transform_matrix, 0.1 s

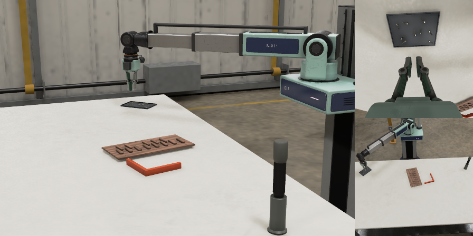R 674 -580 99, 0 0 -100, -70 71 0, 12. Base. Camera 1272 1816 601, -31 -91 -26, -95 33 -1
matrix: -0.710 -0.704 -0.001 0.674 -0.704 0.710 0.004 -0.580 -0.002 0.003 -1.000 0.099; gripper: 0.012
base: 0.000 0.000 0.000

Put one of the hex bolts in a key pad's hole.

matrix: -0.719 -0.696 0.000 0.671 -0.696 0.719 0.001 -0.588 0.000 0.001 -1.000 0.100
